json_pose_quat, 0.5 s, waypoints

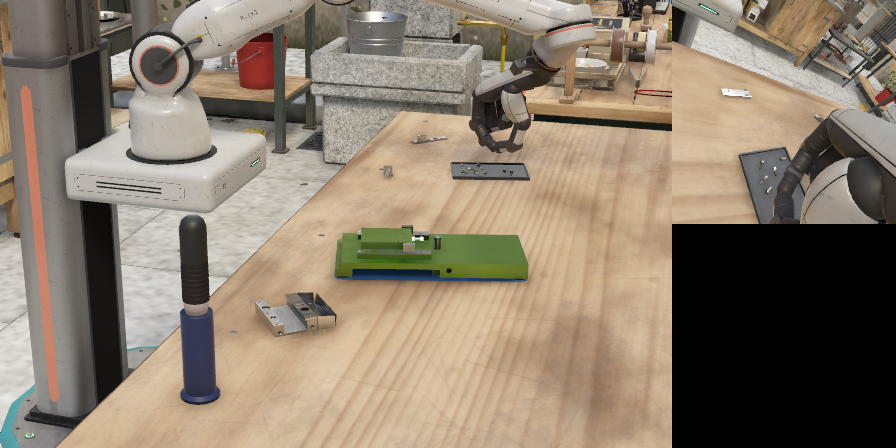R 646 205 813, 0 3 -100, -84 54 1, 0, tips 25 57 154, 27 74 156, 9 64 89, -14 61 79, -31 59 72. Base. Camera 960 -1852 1415, -28 90 -34, 96 30 0
{"arm": {"position": [0.646, 0.205, 0.813], "rotation": [0.009, -0.478, 0.878, 0.013], "gripper": 0.000, "thumb": [0.025, 0.057, 0.154], "index": [0.027, 0.074, 0.156], "middle": [0.009, 0.064, 0.089], "ring": [-0.014, 0.061, 0.079], "little": [-0.031, 0.059, 0.072]}, "base": [0.000, 0.000, 0.000]}

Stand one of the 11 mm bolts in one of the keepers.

{"arm": {"position": [0.650, 0.164, 0.826], "rotation": [0.014, -0.310, 0.949, 0.062], "thumb": [0.026, 0.063, 0.151], "index": [0.028, 0.069, 0.155], "middle": [0.009, 0.063, 0.089], "ring": [-0.015, 0.061, 0.080]}}
